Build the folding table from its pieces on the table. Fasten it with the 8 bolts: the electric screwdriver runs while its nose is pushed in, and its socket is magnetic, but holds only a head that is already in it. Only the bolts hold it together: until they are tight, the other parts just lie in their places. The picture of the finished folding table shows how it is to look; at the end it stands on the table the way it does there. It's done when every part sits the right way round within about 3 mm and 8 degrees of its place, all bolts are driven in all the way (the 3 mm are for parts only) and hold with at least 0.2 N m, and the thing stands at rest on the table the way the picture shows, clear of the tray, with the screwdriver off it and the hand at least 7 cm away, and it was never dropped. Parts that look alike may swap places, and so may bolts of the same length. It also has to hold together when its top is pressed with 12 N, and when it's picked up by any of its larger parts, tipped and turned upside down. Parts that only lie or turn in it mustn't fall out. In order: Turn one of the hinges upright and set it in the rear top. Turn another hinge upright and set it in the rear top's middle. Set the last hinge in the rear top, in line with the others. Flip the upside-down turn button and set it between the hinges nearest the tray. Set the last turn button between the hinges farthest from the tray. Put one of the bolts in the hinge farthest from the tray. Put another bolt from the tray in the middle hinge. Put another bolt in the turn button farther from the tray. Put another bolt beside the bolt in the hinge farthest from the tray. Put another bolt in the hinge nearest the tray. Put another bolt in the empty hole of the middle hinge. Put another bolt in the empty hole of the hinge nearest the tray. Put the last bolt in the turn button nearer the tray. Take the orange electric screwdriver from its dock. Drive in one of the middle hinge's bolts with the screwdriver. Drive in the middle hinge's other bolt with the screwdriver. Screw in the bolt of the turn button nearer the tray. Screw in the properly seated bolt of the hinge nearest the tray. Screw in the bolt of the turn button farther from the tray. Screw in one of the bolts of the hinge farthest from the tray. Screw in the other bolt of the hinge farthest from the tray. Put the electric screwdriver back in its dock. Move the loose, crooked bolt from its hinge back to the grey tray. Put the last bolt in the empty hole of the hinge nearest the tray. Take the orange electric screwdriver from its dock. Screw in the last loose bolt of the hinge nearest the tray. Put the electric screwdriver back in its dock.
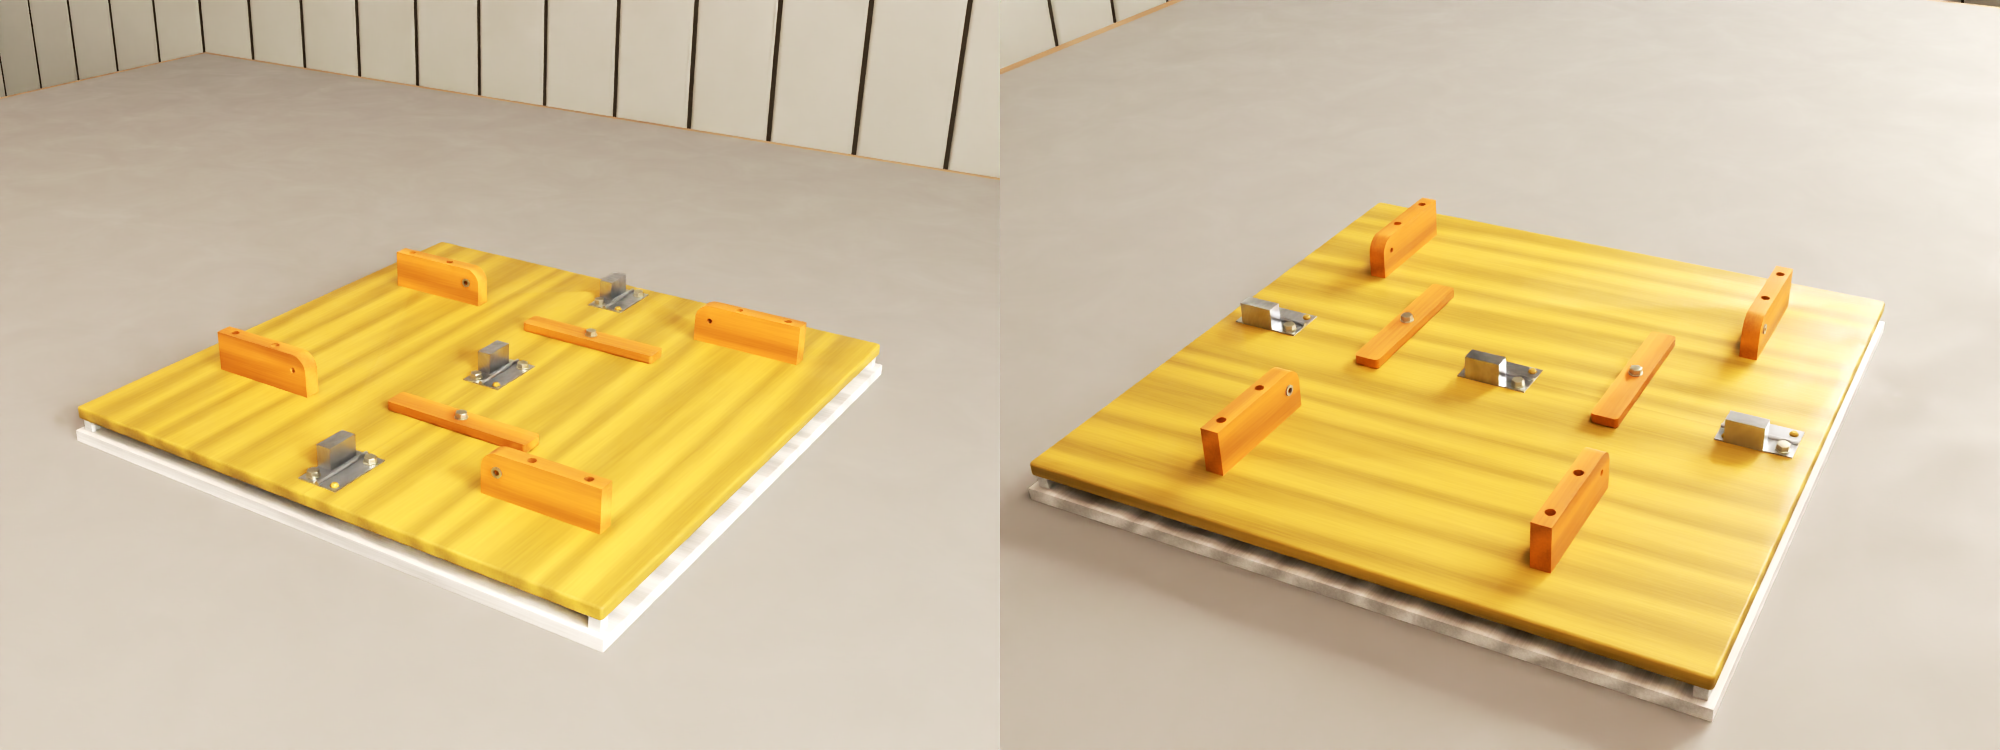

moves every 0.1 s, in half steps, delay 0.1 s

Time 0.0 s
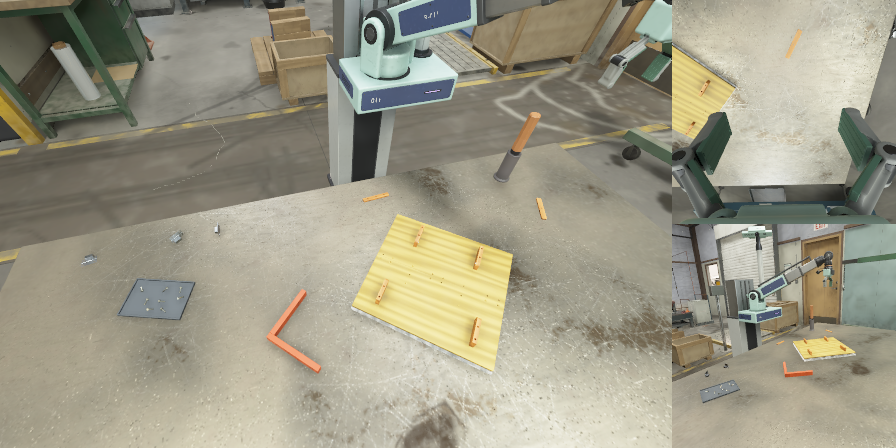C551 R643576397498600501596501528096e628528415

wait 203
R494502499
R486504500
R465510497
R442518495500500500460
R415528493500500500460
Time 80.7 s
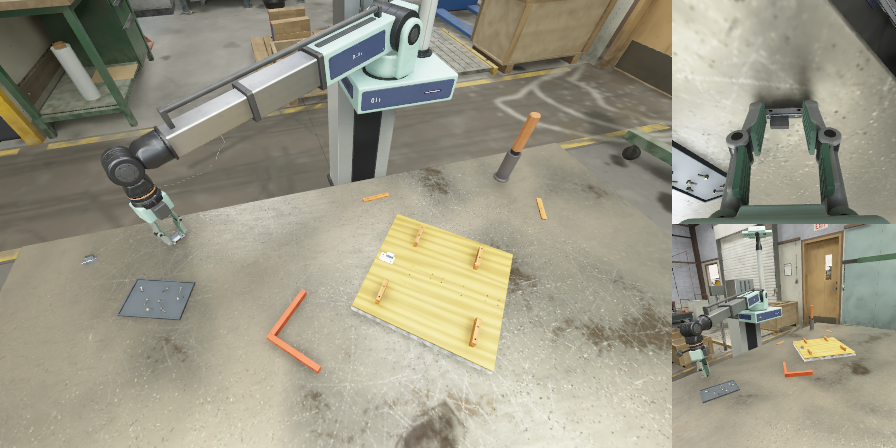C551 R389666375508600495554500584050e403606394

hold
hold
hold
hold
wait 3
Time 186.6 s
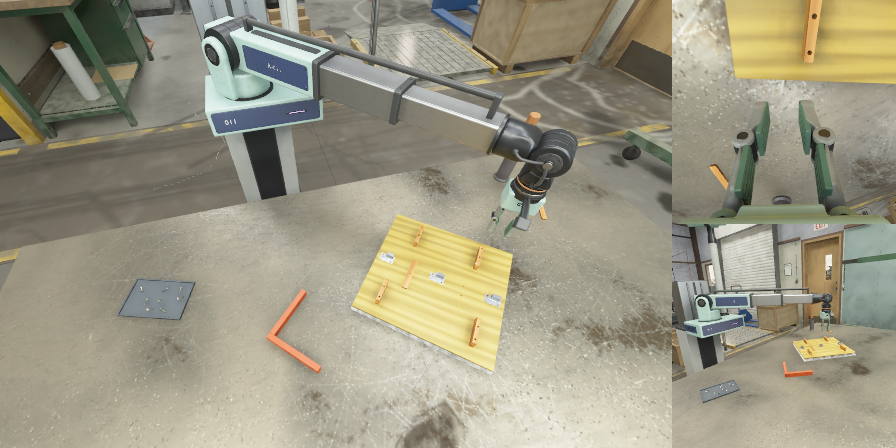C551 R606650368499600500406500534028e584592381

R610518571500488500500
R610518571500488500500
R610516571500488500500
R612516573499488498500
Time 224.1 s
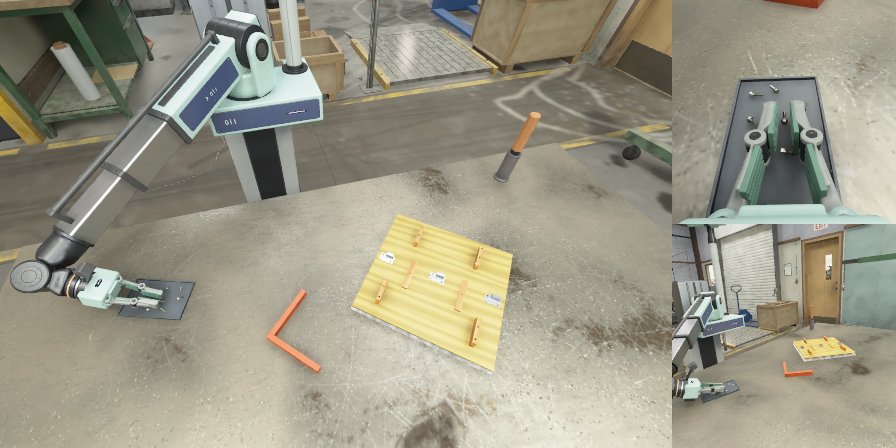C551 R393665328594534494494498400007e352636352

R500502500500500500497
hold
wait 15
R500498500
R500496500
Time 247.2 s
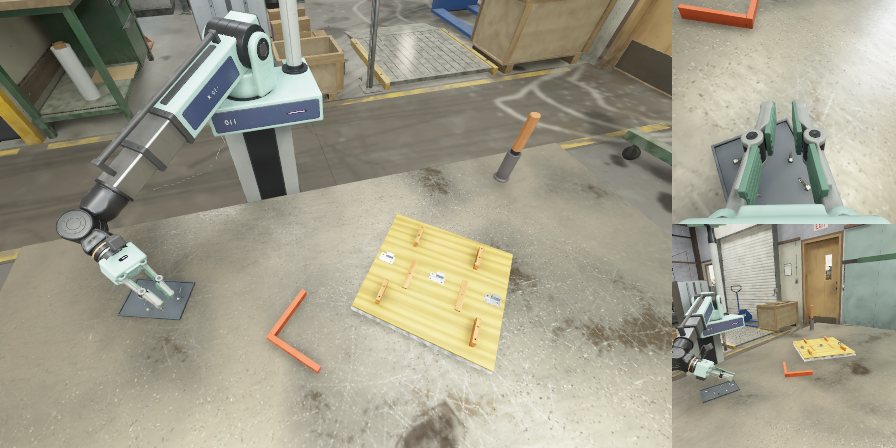C551 R401656324576539449449487415015e370625374

R467536500517510482500
R482530502
R493522500
hold
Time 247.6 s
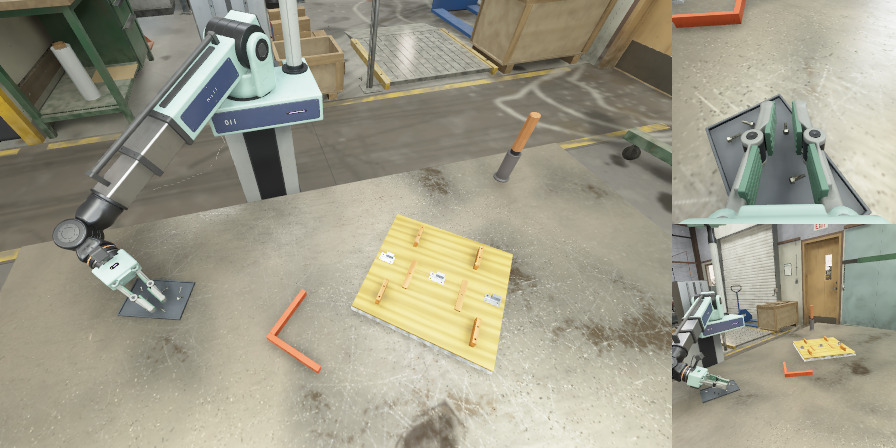C551 R397661324577537448445498417015e365630374

hold
hold
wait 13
R500500500500500500496
hold
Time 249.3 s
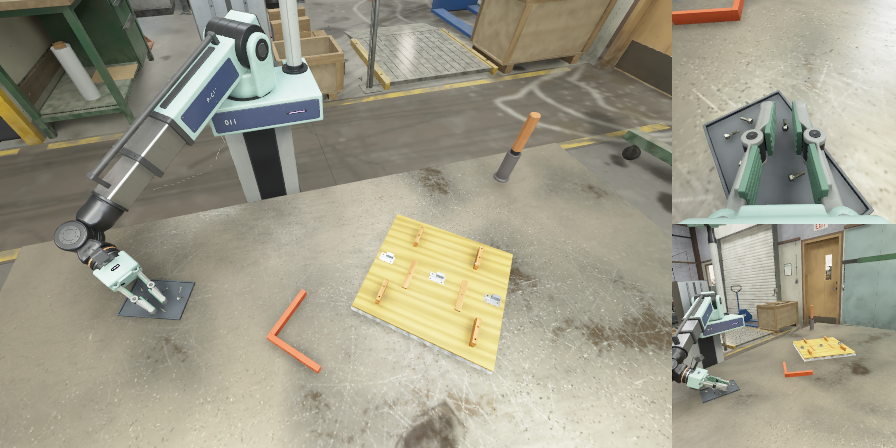C551 R397662324577537448445498417015e365631374

hold
hold
hold
R500504500
R498508501497498499500
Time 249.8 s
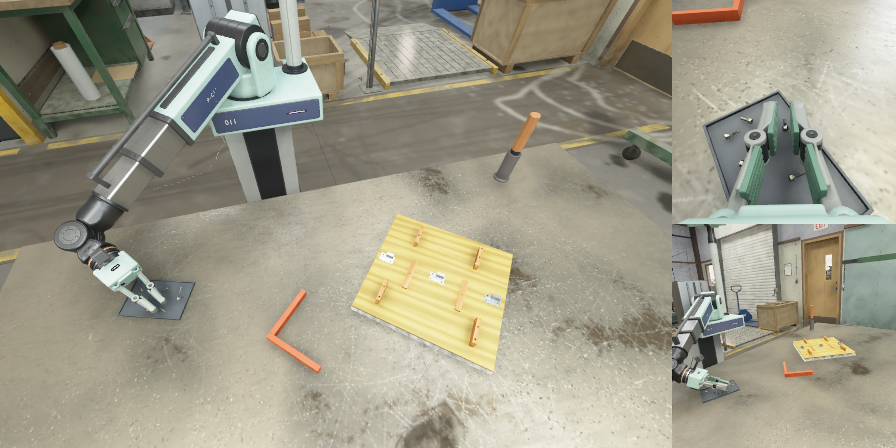C551 R397662324577537448445498417011e365631374

R498512501497496499500
R498514501
R500512500
R500510500
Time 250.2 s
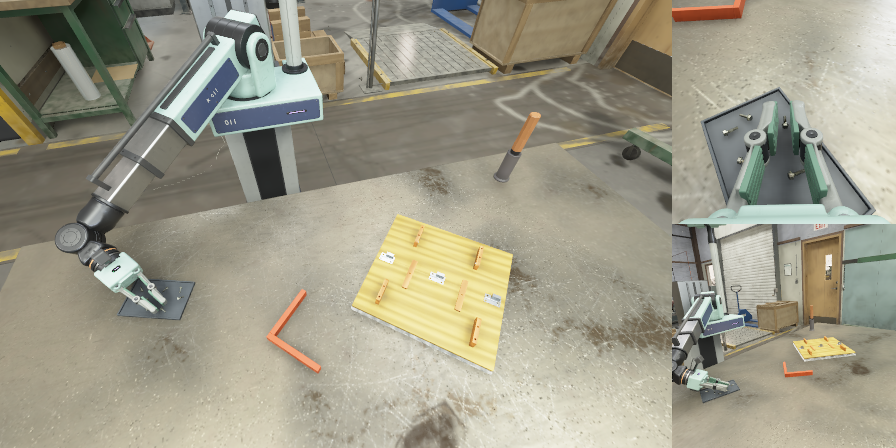C551 R397664324578536449446497416011e364633374

R500506500
R500506500
hold
R500504500
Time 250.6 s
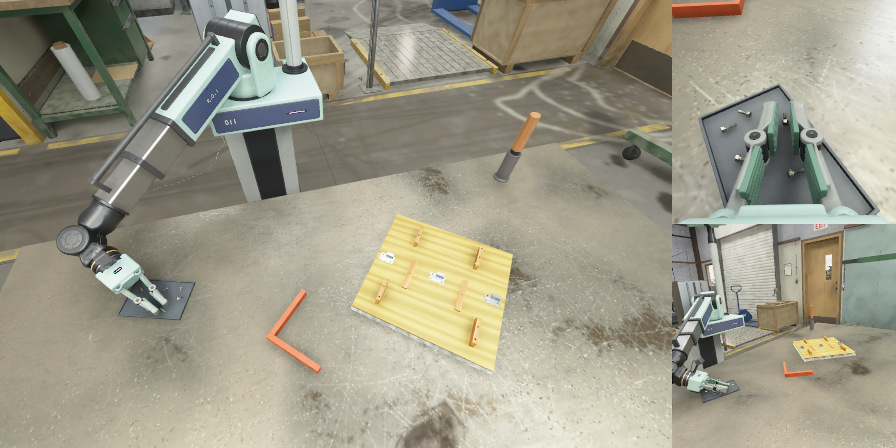C551 R397665324578536449446497416011e364634374

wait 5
R500502500
hold
hold
hold
R500502500500500500496
hold
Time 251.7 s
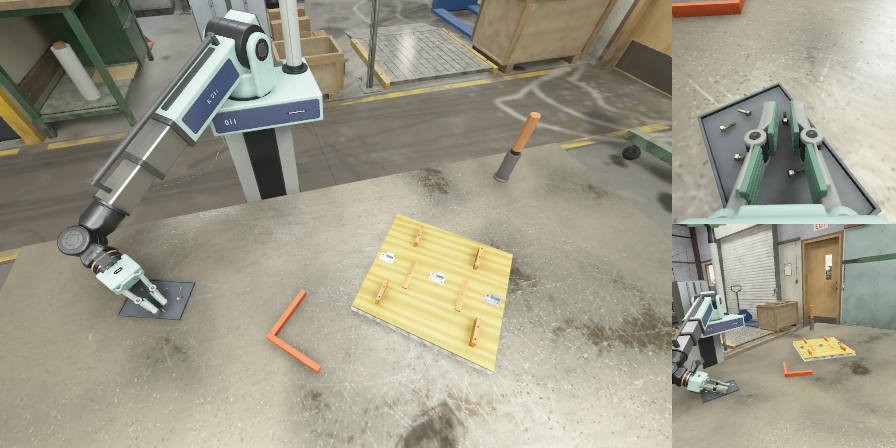C551 R397665324578536449446497416011e364634374

hold
R499502498500500500497
hold
hold
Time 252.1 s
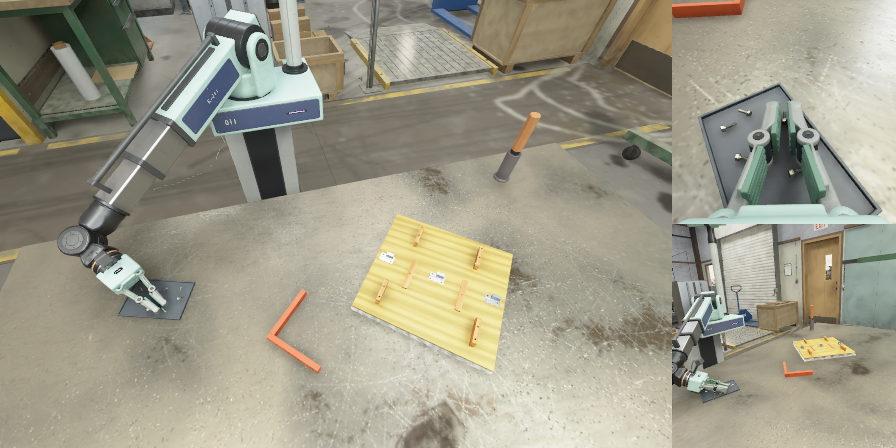C551 R397665324578535449446497416006e364634374

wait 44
R500500500
R500498500
R500492500
R500484500
R500474500
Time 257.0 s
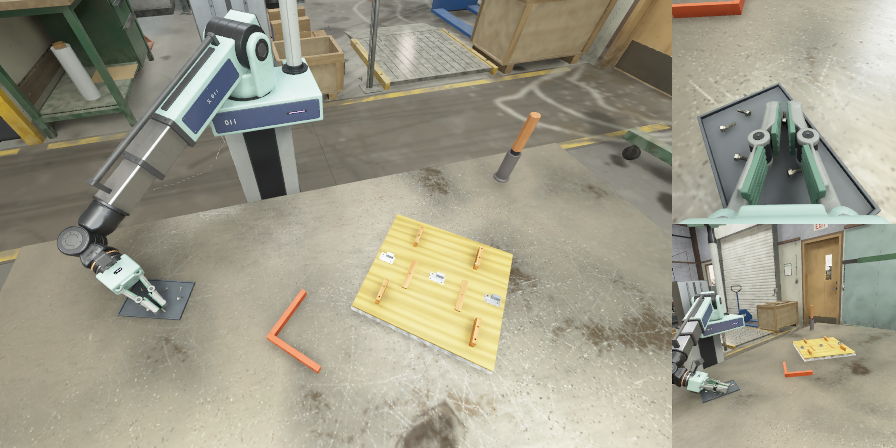C551 R397665324578536449446497416006e364633374

R500462500
R500452500
R500444500
R500444500
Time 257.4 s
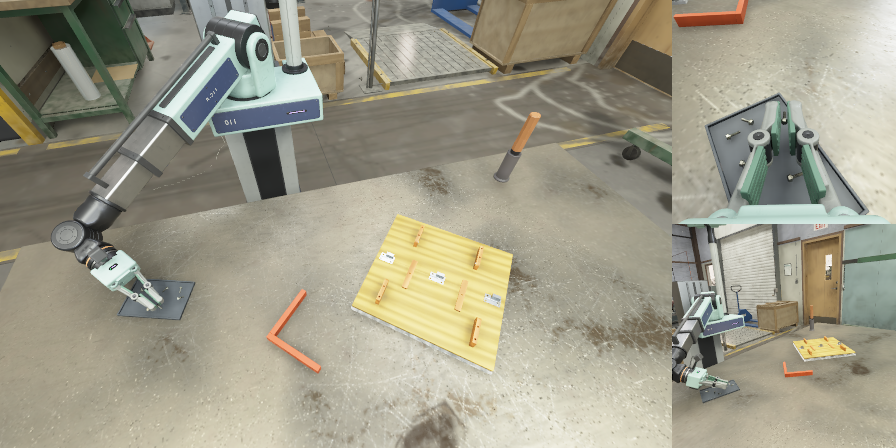C551 R397659324578536449446497416006e364627374

R498452501
R498464501
hold
hold
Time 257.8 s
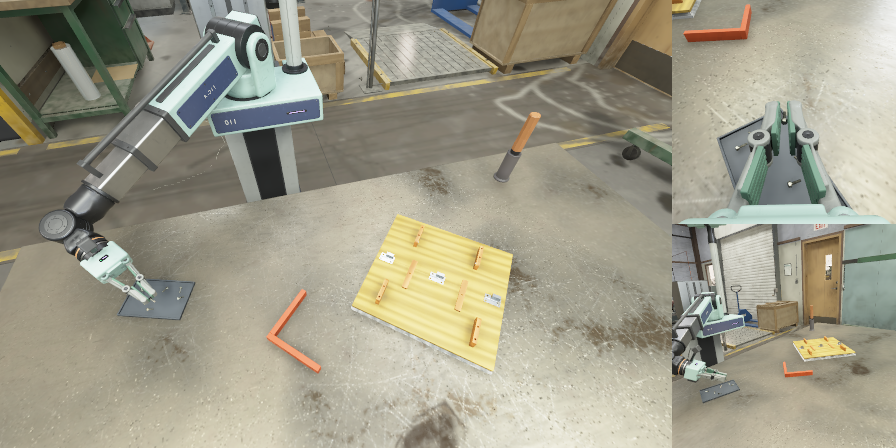C551 R397651324578536449446497416006e364622374

hold
hold
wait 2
B500503500
B500511500
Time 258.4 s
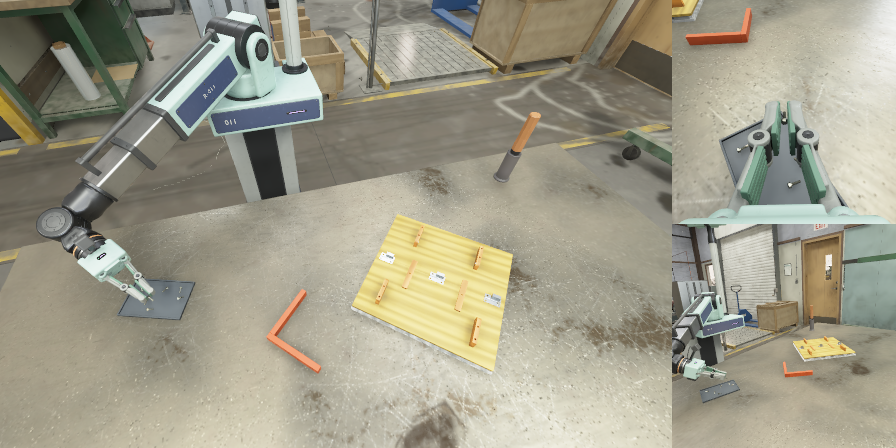C551 R397651324578536449446497416006e365622374

B500525500
B500538500
B500549500
B500557500
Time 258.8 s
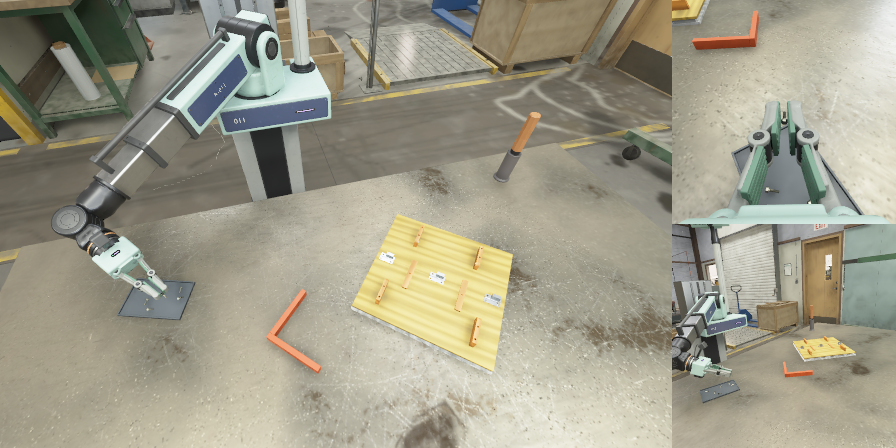C551 R408651327578536449446497416006e379622378

B500561500
B500562501
B500559501
B500553500
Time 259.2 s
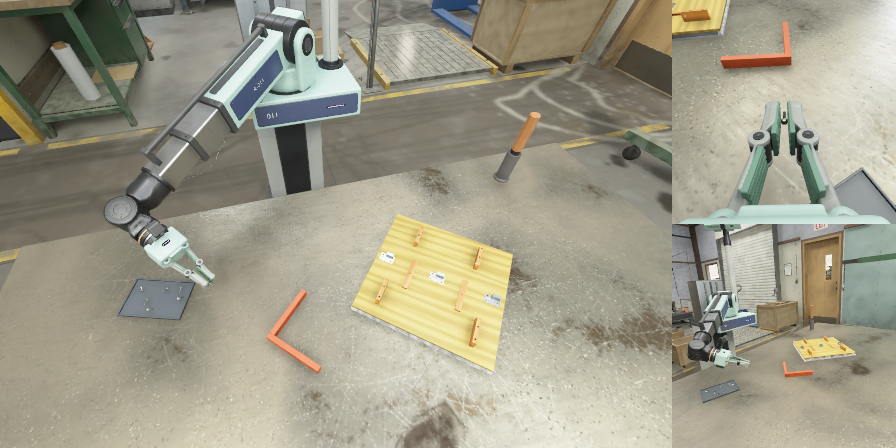C551 R434651334578536449446497416006e405622385

B500544500
B500533500
B500520500
hold
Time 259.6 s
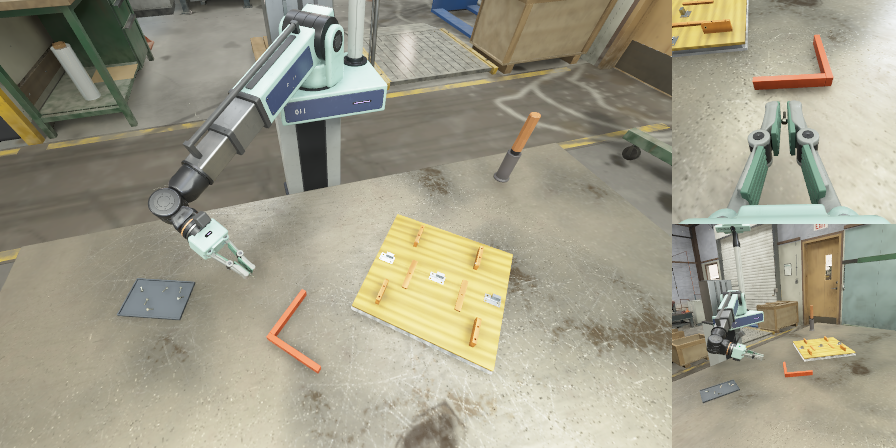C551 R451650338578536449446497416006e419622389

hold
hold
hold
hold
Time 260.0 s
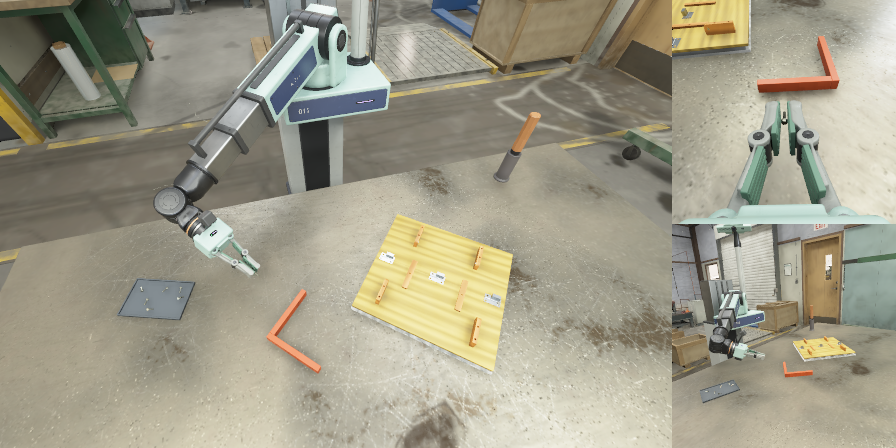C551 R451651338578536449446497416006e419622389

hold
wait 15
R503498501497498502500
R507496500494496506500
R516492499486492516500
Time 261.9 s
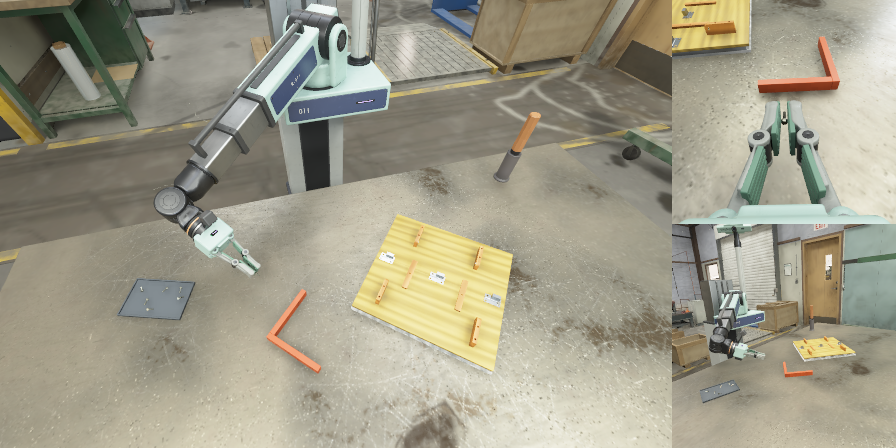C551 R452650339578536449447495415006e420621389

R528488499479486526500
R541486497467478538500
R552484500458472546500
R558486498453466552500
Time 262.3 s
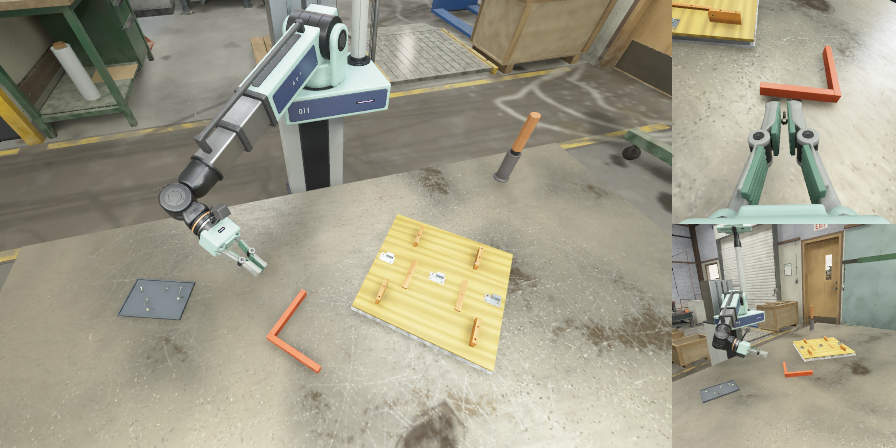C551 R457648338577542451459474413006e425617388

R563488498450462556500
R564490497450460556500
R564492497450458556500
R565492498452456555500
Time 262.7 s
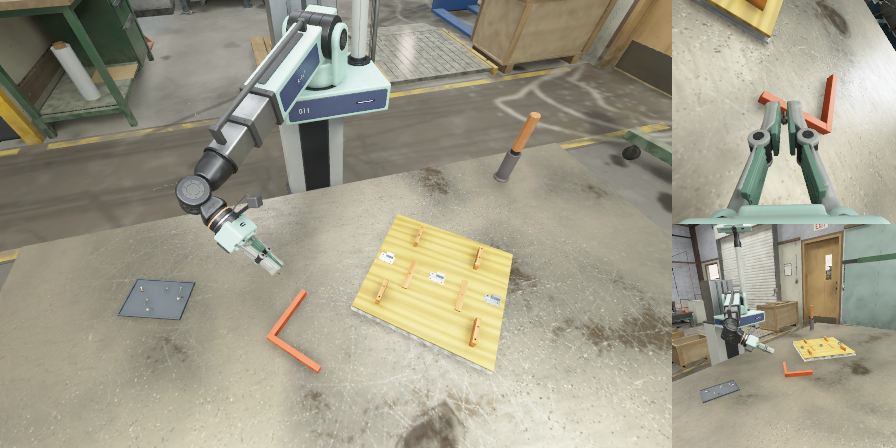C551 R467647337572552454490442419006e436611387

R564492497452454555500
R565492498454452554500
R564494499455450553500
R564494499457448551500
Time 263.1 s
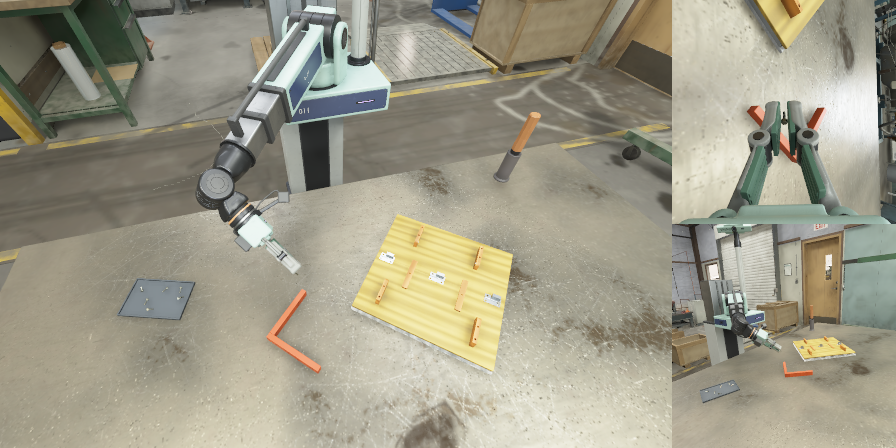C551 R478646337567561458530426439006e448605386

R563496498456446550500
R563498498458444549500
R563498498459442548500
R564498497460440549500
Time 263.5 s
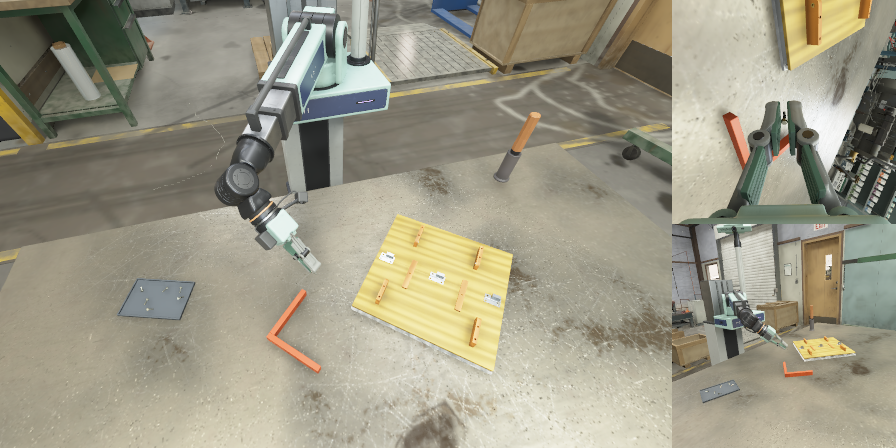C551 R488645336561570462564429472006e458601384

R564498497462440548500
R565498498464438547500
R564498499464436544500
R563500498466434543500
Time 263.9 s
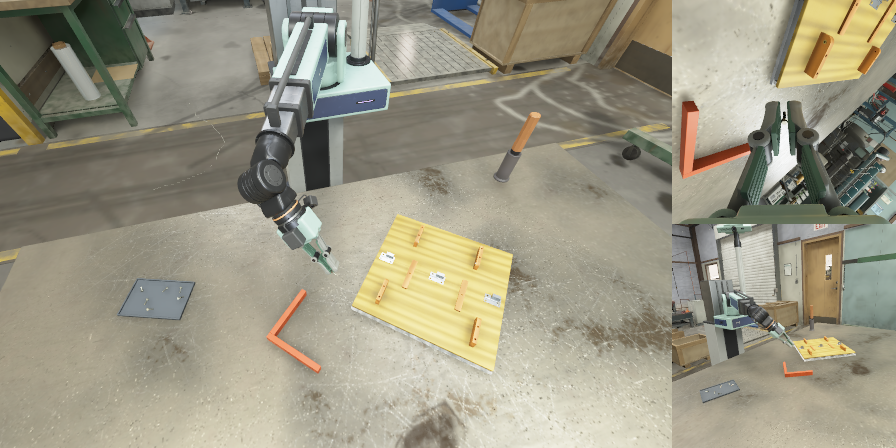C551 R498644335554577466584447511006e470597381

R563502498468434542500
R563502498469432541500
R564502499471432540500
R564502499473430539500
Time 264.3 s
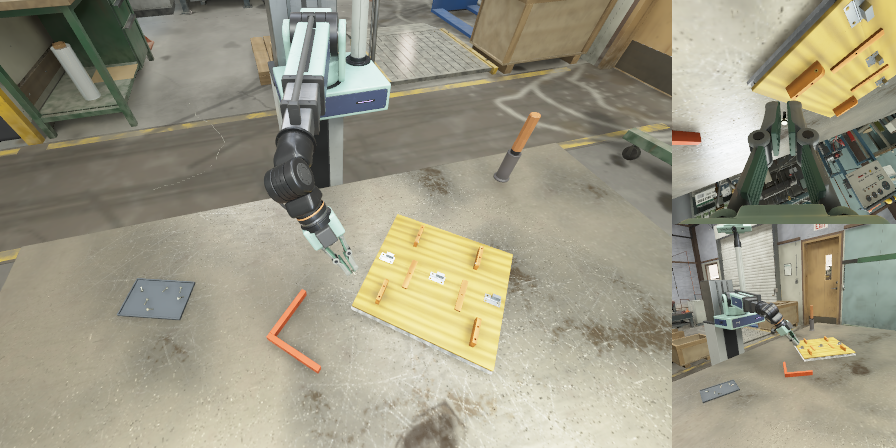C551 R508645335547584471582472550006e482595378

R563502498473428539500
R563502498474426538500
R563504498476426537500
R564506497479426535500
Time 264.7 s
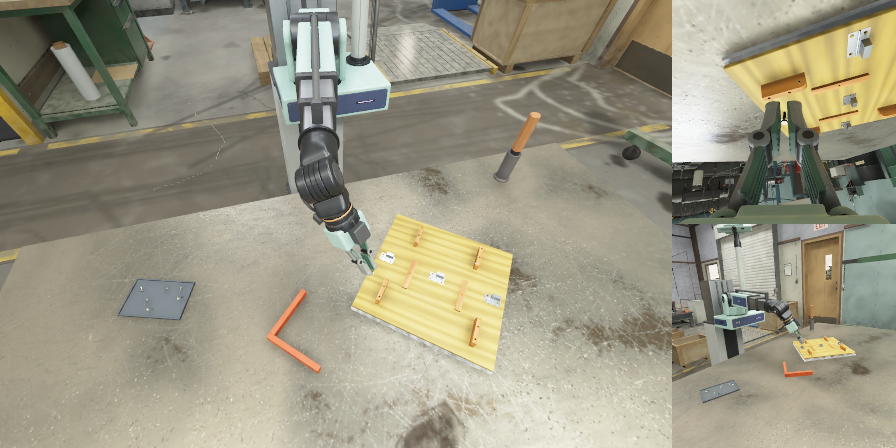C551 R519645335539589476558497582006e494592375

R564506497481424534500
R564506497483424532500
R563506498483422532500
R564506499485422531500
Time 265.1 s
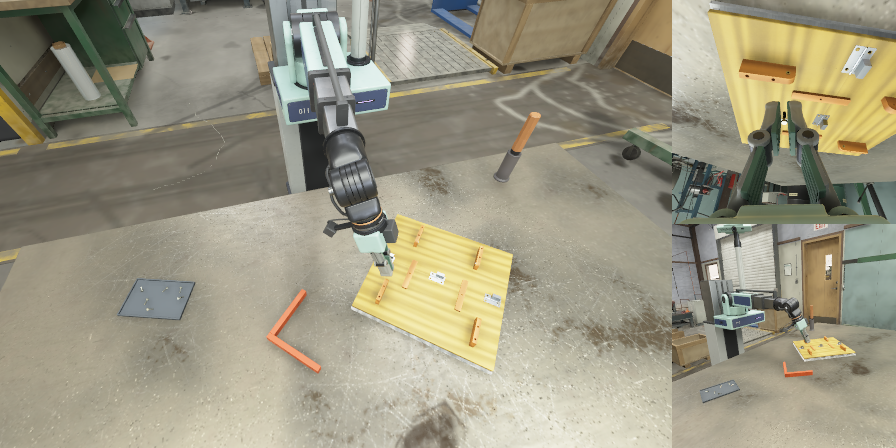C551 R530646335531593482518513597006e506591370

R564508499488420529500
R564508499490420528500
R563510498490418525500
R563510498492418524500
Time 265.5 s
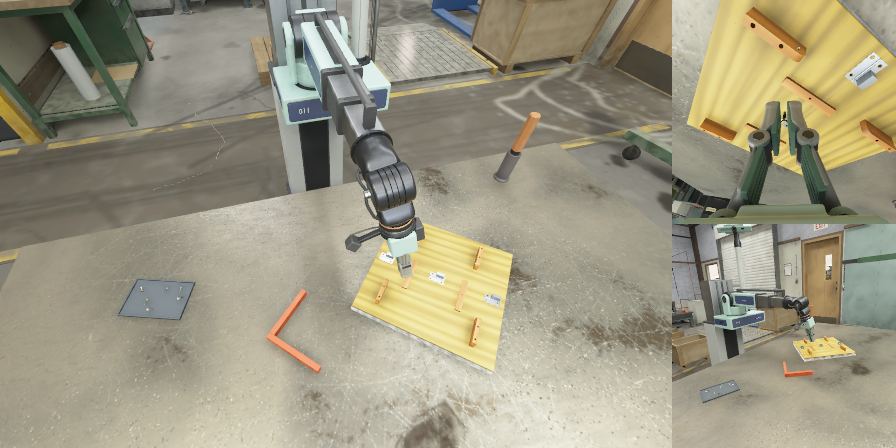C551 R540647335522597487472519594006e519590366

R563512498494418523500
R564512499498418523500
R564514499500418522500
R561516499500418519500
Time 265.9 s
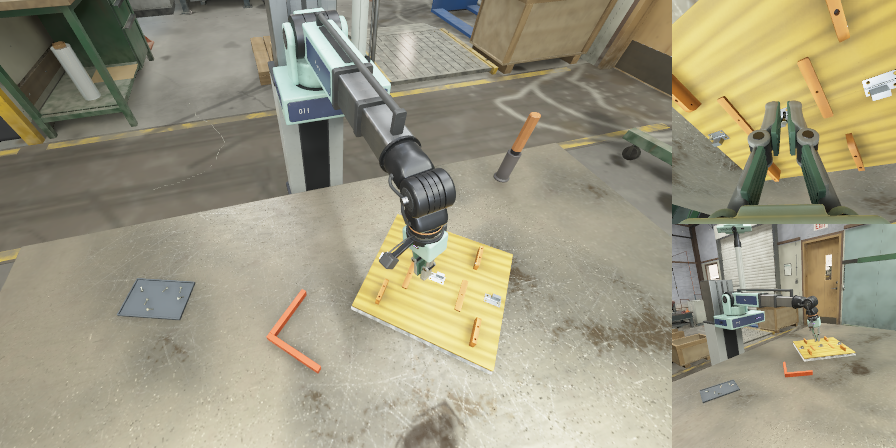C551 R550649335514599494431514571006e532591362

R560520497502420518500
R553524497503430515500
R544528498503442512500
R531530499503460508500
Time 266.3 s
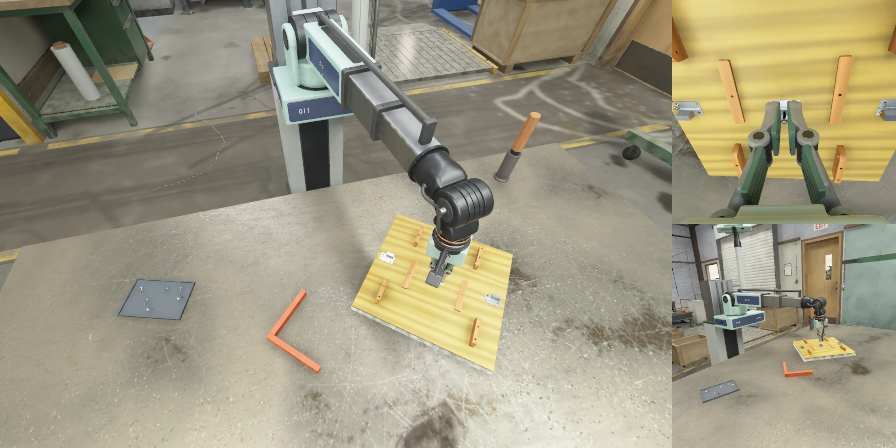C551 R559653335507600499408506538006e544594358

R517530501502476503500
R507526500
R504520500
R502512499500498500500
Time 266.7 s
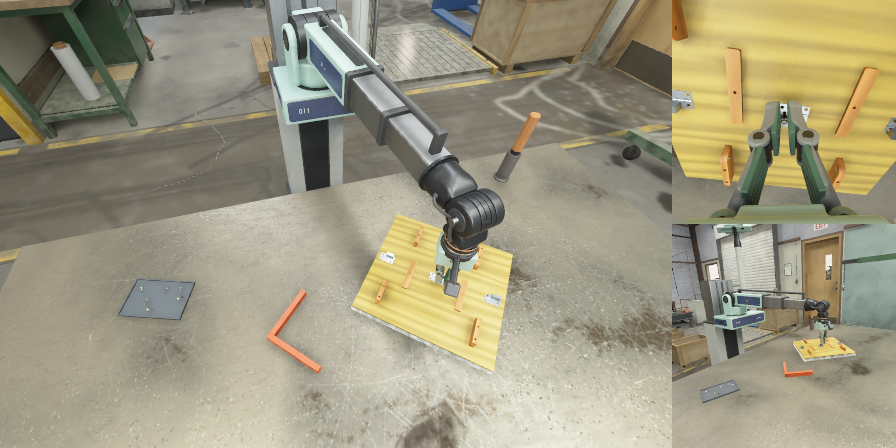C551 R561657335505600501404505528006e547597357

hold
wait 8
R503502501
R504506500503500501500
hold
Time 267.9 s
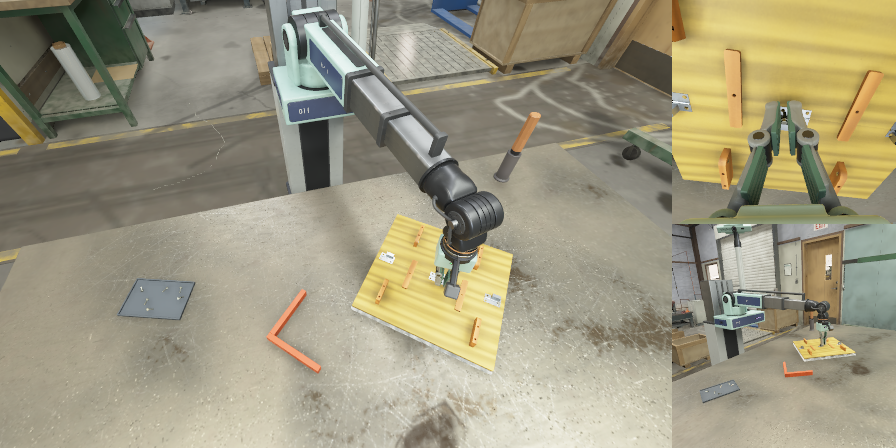C551 R561658335505600501404505527006e547598356

R503506501
R501506502
hold
R500506500
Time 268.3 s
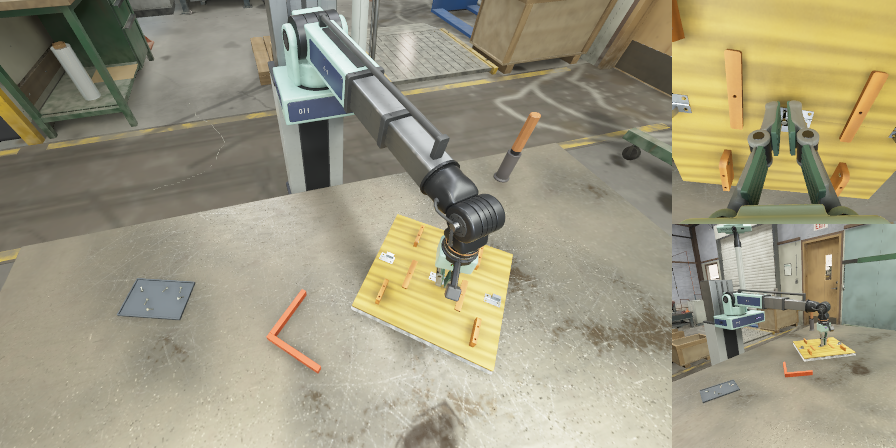C551 R562659335505600502404504527006e548599356

R500506500
R499508498
hold
R500506500
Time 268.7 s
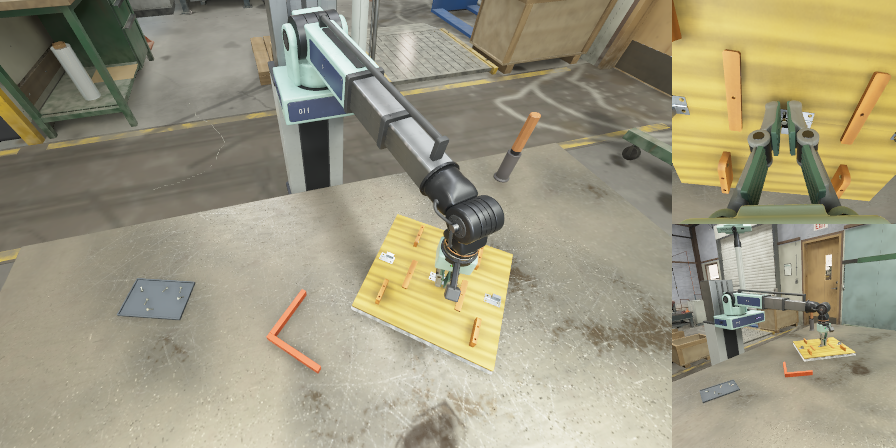C551 R561660335505600502404504527006e548600356

hold
hold
hold
hold
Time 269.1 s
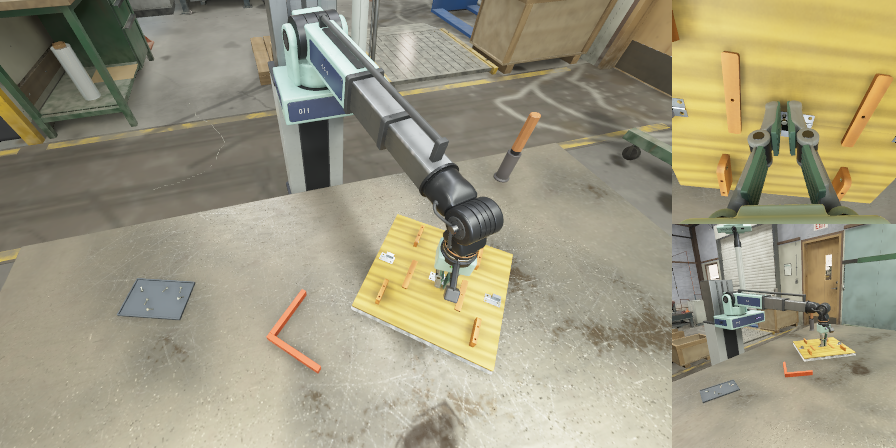C551 R561661335505600502404504527006e548600356

hold
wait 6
R500502500498500501500
R500504500
hold
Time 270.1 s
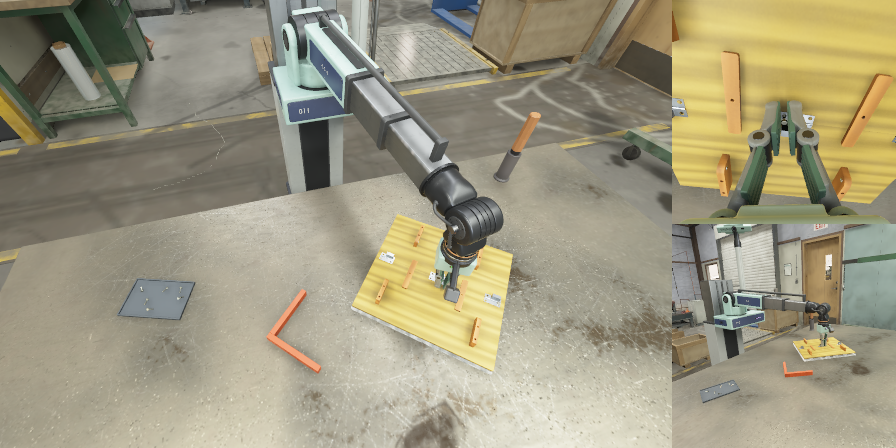C551 R562661335504600501404504527006e548601356

R498504501
hold
hold
R500504500
hold
R503504501
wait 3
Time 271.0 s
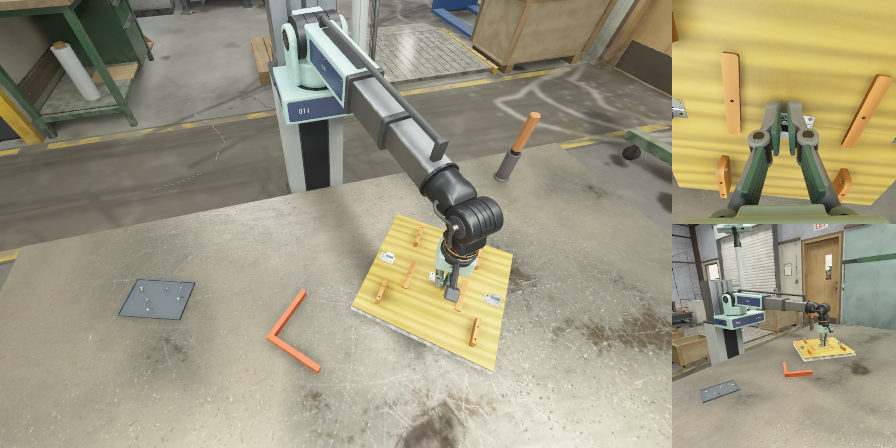C551 R561661335504600501404504527006e548601356

hold
R500504500
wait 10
R500500500
hold
hold
hold
R500500500500500500509
hold
hold
hold
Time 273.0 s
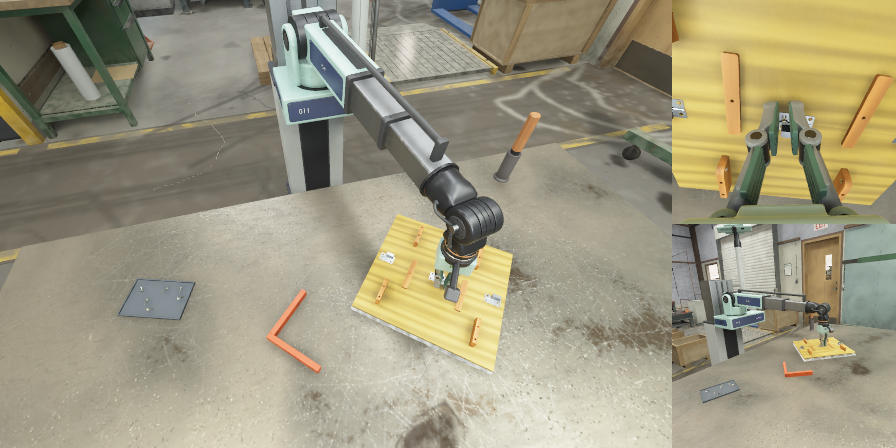C551 R561661335504600501404504527015e548601356

hold
hold
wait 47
R500496500
R500492500
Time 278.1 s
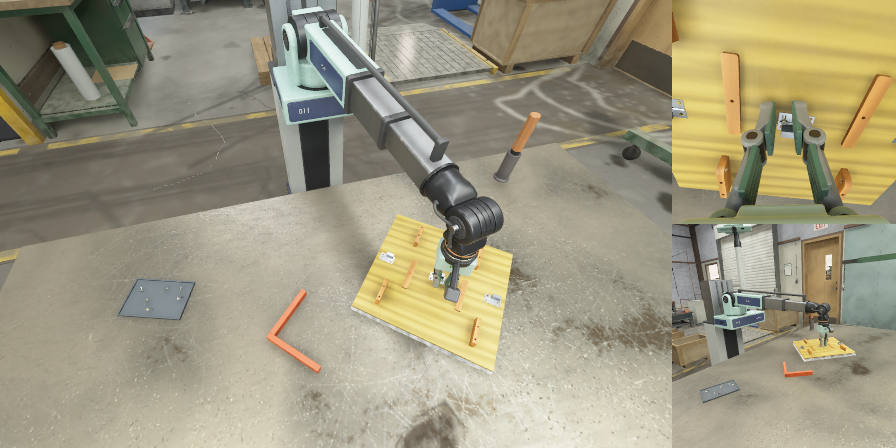C551 R561661335504600501404504527015e548601356

R500486500
R498478501
R490470499498500501500
R476462499495502503500
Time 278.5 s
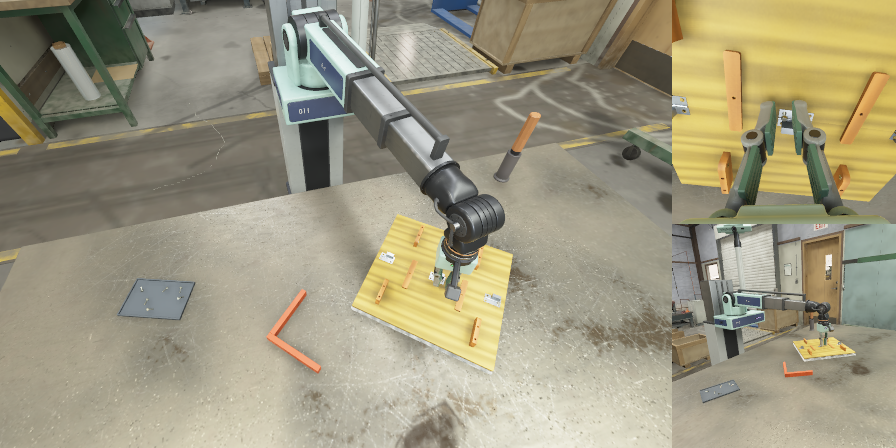C551 R561659335504600501404504527015e548598356

R450458499491504508500
R425458501488506510500
R398462501484508515500
R379466500480510517500
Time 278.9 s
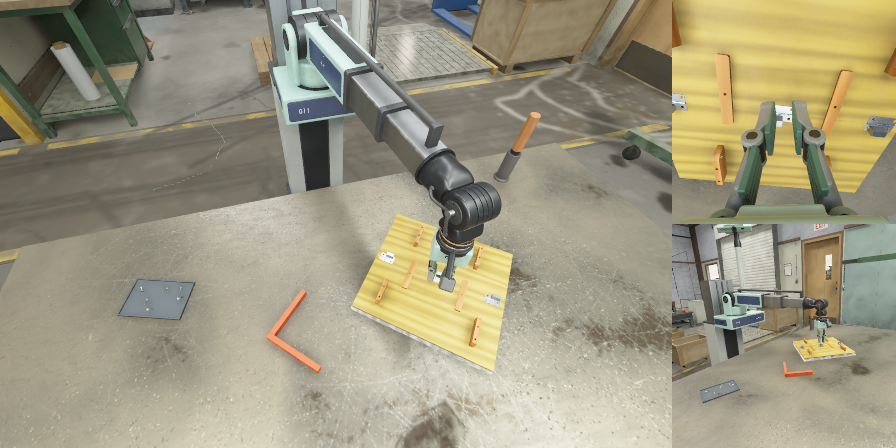C551 R553652335500600496404501529015e541592360

R365470501479510519500
R359474503477512520500
R356478505477512520500
R356482505475512521500
